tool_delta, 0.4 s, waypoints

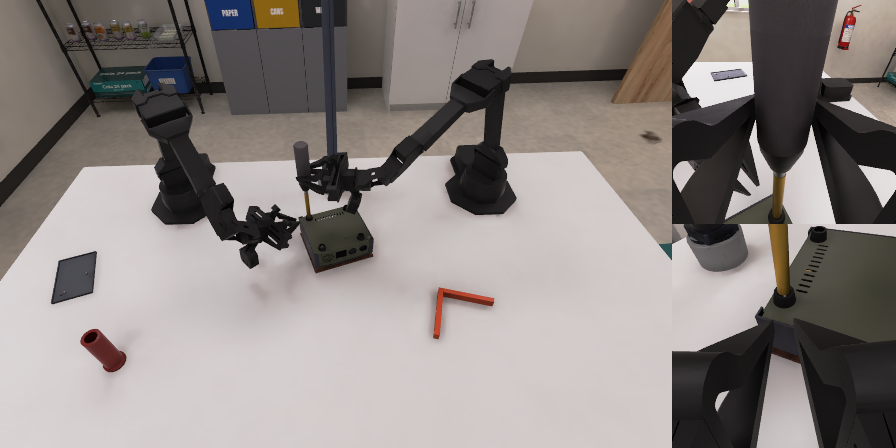R -129 721 711, 63 50 59, 68 1 -73, 14. L -96 586 746, -98 12 19, 19 0 98, 35. Camera 810, -2 71 70, 100 2 0

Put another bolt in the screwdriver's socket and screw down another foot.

L500499499500501500490
